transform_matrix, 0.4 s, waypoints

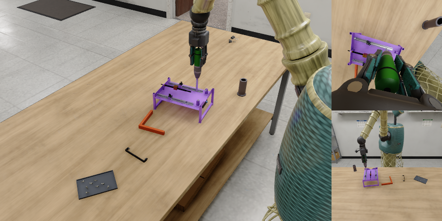R 480 -654 250, -1 1 -100, -94 33 1, 35. Base. Camera 414 646 946, 14 -78 -61, -99 -15 -3
matrix: -0.327 -0.945 -0.006 0.480 -0.945 0.327 0.006 -0.654 -0.004 0.007 -1.000 0.250; gripper: 0.035
base: 0.000 0.000 0.000

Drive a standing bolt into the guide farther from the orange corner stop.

matrix: -0.326 -0.945 -0.009 0.480 -0.945 0.326 0.001 -0.653 0.002 0.009 -1.000 0.254; gripper: 0.025
